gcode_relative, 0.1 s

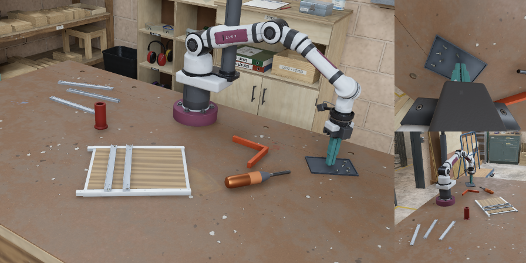R 56 538 28, 0 0 -100, 82 -57 0, 2. Camera 1260 739 690, -77 -44 -46, -52 85 6

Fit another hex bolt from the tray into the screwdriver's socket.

G91 G1 X7.2 Y-5.0 Z3.1 A0.1 B0.0 C5.6 S0.0
